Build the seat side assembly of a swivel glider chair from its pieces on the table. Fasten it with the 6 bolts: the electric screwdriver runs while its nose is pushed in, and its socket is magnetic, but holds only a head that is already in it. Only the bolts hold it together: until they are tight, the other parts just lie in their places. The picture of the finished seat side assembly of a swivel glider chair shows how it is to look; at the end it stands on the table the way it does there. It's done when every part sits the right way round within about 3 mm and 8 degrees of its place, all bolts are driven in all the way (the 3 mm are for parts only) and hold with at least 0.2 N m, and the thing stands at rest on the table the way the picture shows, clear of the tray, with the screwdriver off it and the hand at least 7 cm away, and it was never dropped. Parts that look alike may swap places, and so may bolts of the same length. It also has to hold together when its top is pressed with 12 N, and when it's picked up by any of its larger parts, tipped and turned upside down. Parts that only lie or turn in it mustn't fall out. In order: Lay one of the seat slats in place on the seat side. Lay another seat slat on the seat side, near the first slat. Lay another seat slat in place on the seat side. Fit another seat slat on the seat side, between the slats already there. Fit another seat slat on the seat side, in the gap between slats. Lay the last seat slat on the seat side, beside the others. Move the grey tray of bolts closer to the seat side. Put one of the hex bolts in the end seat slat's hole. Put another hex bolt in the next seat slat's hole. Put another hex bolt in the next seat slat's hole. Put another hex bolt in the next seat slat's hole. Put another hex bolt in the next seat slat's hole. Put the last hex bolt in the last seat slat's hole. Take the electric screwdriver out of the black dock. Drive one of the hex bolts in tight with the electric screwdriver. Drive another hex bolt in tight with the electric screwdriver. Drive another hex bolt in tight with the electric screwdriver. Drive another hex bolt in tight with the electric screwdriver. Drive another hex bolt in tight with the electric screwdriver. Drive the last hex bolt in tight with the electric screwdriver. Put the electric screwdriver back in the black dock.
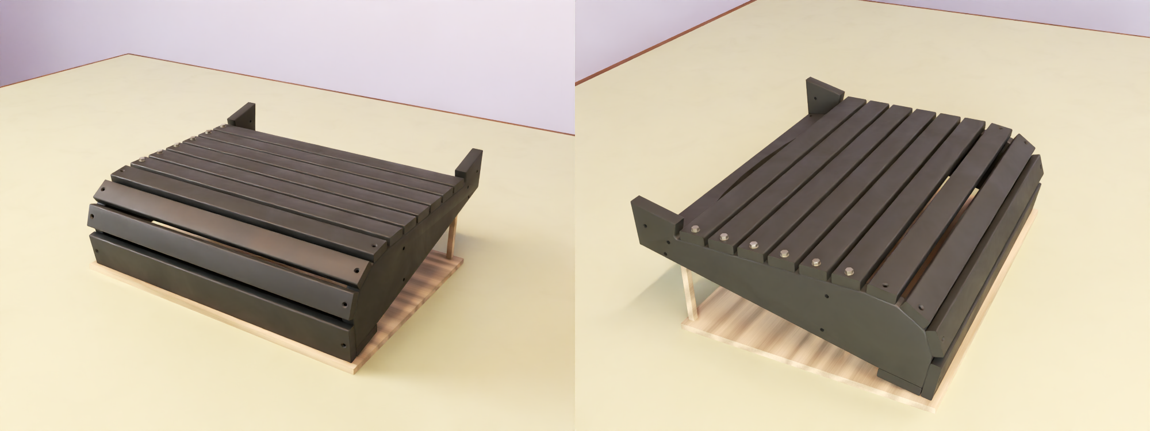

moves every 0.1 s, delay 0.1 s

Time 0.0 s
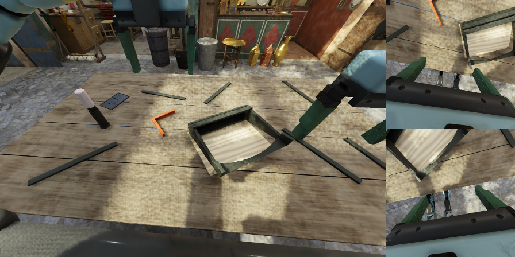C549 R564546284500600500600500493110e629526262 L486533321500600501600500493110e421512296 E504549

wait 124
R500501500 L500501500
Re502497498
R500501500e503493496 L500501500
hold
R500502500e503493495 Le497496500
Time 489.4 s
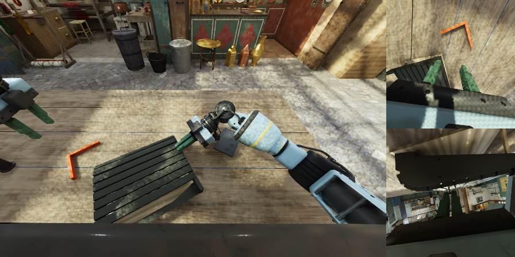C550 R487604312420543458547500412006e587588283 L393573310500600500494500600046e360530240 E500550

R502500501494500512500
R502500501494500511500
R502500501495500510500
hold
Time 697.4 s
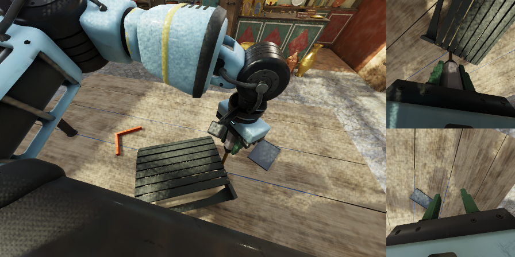C550 R629574279500600499522499403046e643547209 L528579299499600501456499590034e453514312 E515550

L499500499500517499500
L499501499500511500500
L500501500499504500500
hold
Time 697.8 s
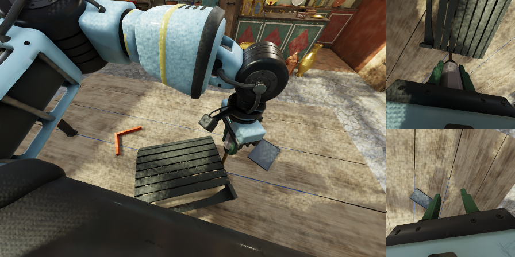C550 R629574279500600499522499403046e643547209 L528579299500600501478499598034e452514312 E515550

hold
hold
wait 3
L499501499499503500500
L498500499499510500500
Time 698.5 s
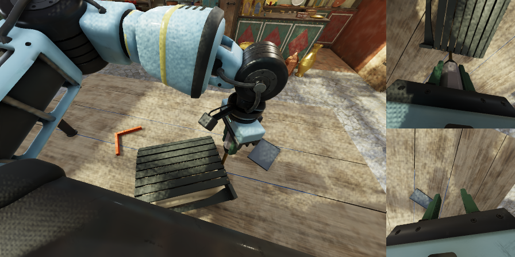C550 R629574279500600499522499403046e643547209 L528579299500600501479499598034e452515312 E515550

L498500499500516500500
L499500499500519500500
L500500499499519501500
L501500498499518501500
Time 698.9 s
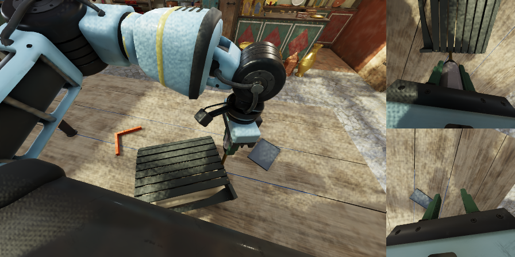C550 R629574279500600499522499403046e643547209 L528579299501600501500499600034e451516312 E515550

L501500498499518501500
L502500498499519500500
L502500500499512500500
L502499501500497500500
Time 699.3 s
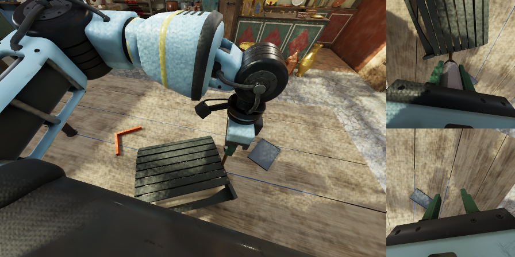C550 R629574279500600499522499403046e643547209 L528579299500600501527499596034e452518313 E515550

L501498501500485499500
L501498502500481499500e499494498
L500498502500481499500
L500499501500481499500
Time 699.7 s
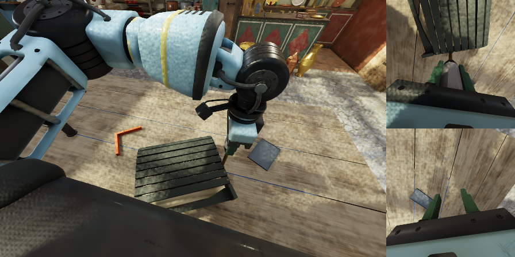C550 R629574279500600499522499403046e643547209 L528579299500600500513500599034e453517312 E515550

L499499500500481499500
L499500500500482500500
L499500499500485500500
L500500499
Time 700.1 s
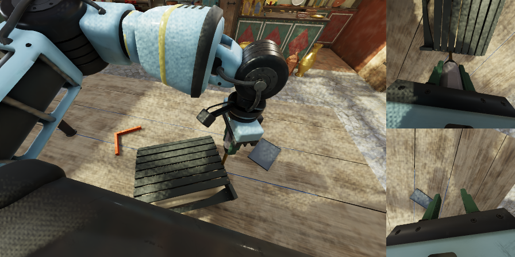C550 R629573278500600499522499403046e643547209 L528579299500600500485500599034e452515312 E515550

hold
L501499500500500500500
hold
hold
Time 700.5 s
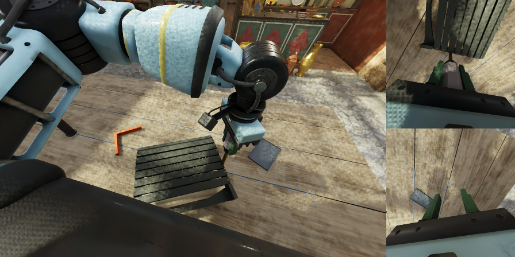C550 R629573278500600499522499403046e643547209 L528579299500600500479500598034e452515312 E515550

hold
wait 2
L500500500
L500501500
L500502499
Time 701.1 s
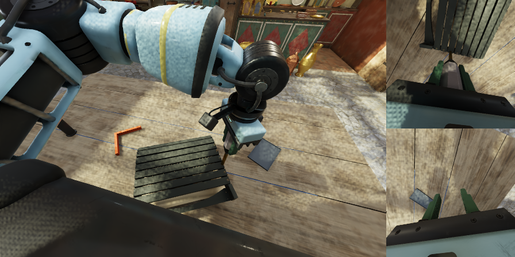C550 R629573278500600499522499403046e643547209 L528579299500600500479500598034e452515312 E515550

hold
L500503498
hold
L500502499
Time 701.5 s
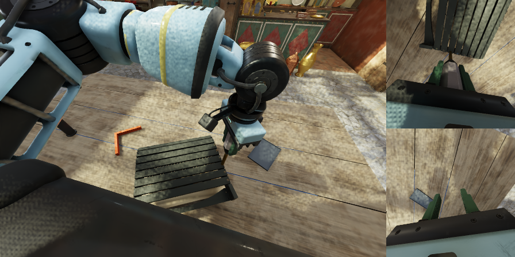C550 R629573278500600499522499403046e643547209 L528579299500600501478499598034e452515312 E515550

L500502500
L500502501
L500502502
hold
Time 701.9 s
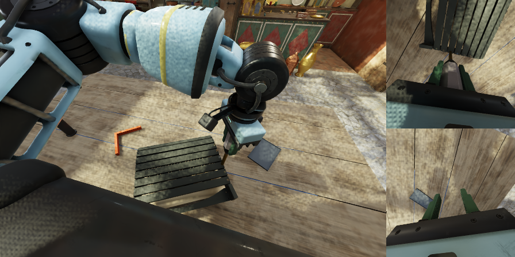C550 R629573278500600499522499403046e643547209 L528579299500600500479500598034e452515312 E515550

L500503500
L500504500
L500506500
L500506500
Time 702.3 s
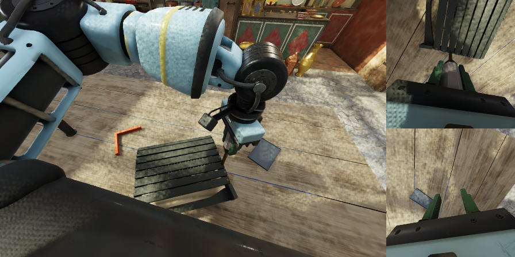C550 R629573278500600499522499403046e643547209 L528579299500600500479500598034e452515312 E515550

hold
hold
hold
hold
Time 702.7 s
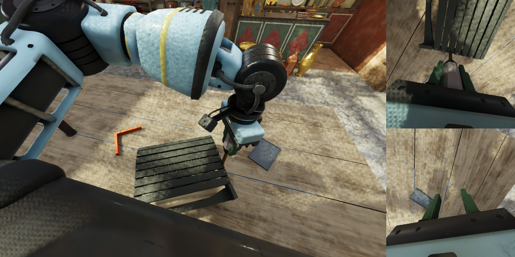C550 R629573278500600499522499403046e643547209 L528580299500600500478500598034e452515312 E515550

L500505500
hold
hold
hold
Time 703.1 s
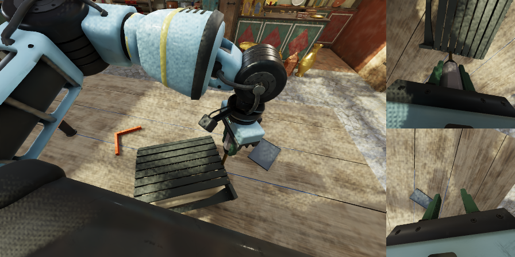C550 R629573278500600499522499403046e643547209 L528580299500600500478500598034e452515312 E515550

hold
hold
hold
L500505500
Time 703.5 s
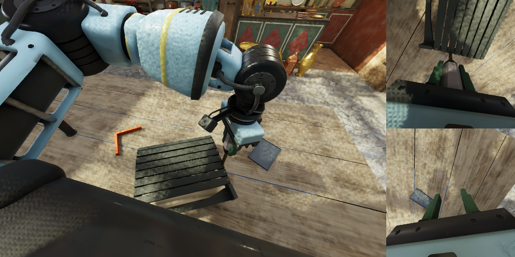C550 R629573278500600499522499403046e643547209 L528580299500600500478500598034e452515312 E515550

hold
hold
hold
hold
